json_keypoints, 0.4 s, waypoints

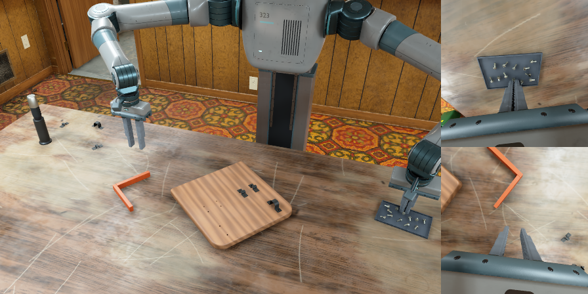R 507 -406 82, 0 1 -100, -5 -100 -1, 33. L 479 489 18, -31 4 -95, -14 -99 1, 3. Base. Camera 1486 259 857, -77 -28 -57, -33 94 -1
{"right": {"points": [506.8, -407.1, 202.1, 508.2, -380.2, 82.3, 505.4, -432.7, 82.0]}, "left": {"points": [516.2, 484.1, 132.1, 477.0, 477.4, 18.3, 480.1, 499.9, 18.1]}, "base": [0.0, 0.0, 0.000]}

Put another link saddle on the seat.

{"right": {"points": [475.5, -586.3, 191.9, 486.6, -563.8, 72.0, 463.4, -607.6, 71.8]}, "left": {"points": [516.0, 483.8, 131.4, 477.2, 478.3, 17.6, 479.9, 498.6, 17.5]}, "base": [-0.1, 0.2, 0.000]}
